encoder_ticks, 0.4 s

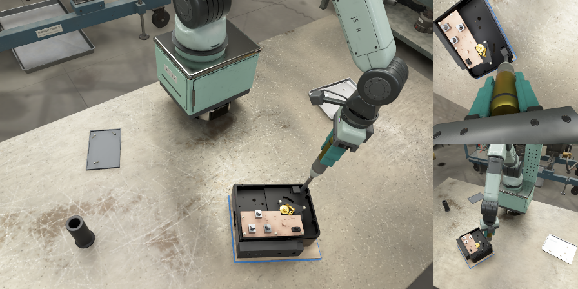R joints -5 35 5 101 -13 47 -22, 479 17 229, -3 -12 -99, -64 76 -7, 33. Camera 662 -489 829, -46 40 -80, 57 82 8
1995,2446,2108,3201,1902,2586,1801,33

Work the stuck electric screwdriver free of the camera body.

1975,2457,2099,3181,1886,2604,1816,0
